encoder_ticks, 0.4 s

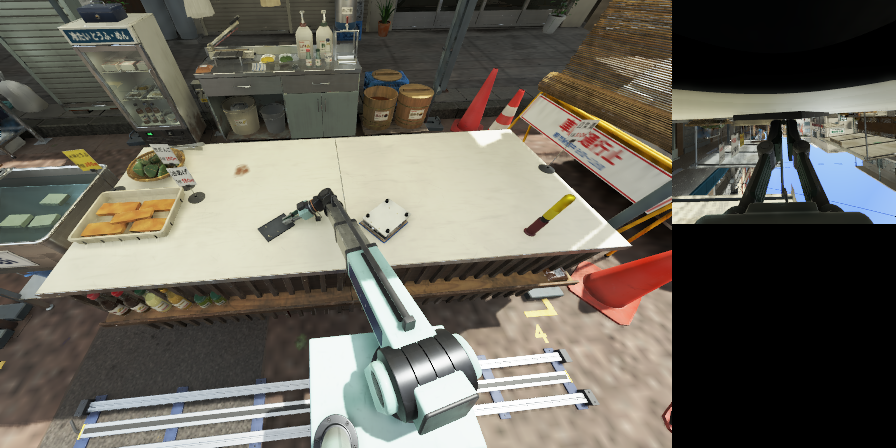R joints -11 72 133 135 65 -78 76, 705 334 26, -10 88 -46, -99 -11 0, 6. Torso joints 630. Base. Head -5 52. Camera 30 163 852, 61 -6 -79, -9 -100 0
1921,2863,133,135,2785,1165,2911,6,630,0,0,2048,1987,2645

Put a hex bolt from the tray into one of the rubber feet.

1967,2927,113,115,2638,1134,3014,0,630,0,0,2048,1986,2645
